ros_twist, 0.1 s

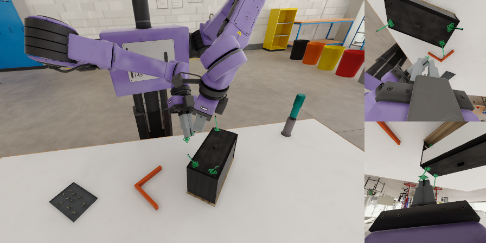R 425 47 998, 66 -7 -74, -16 96 -23, 4. L 454 72 1047, -30 -9 -95, 73 -67 -16, 18. Base. Camera 824 -102 1334, -79 25 -56, 33 94 -4

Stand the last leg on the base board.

right_twist: {linear: {x: 0.000, y: 0.000, z: 0.000}, angular: {x: 0.00, y: 0.00, z: 0.00}}
right_gripper: {position: 0.000}
left_twist: {linear: {x: 0.000, y: 0.000, z: 0.000}, angular: {x: 0.00, y: 0.00, z: 0.00}}
left_gripper: {position: 0.018}
cmd_vel: {linear: {x: 0.000, y: 0.000}, angular: {z: 0.00}}
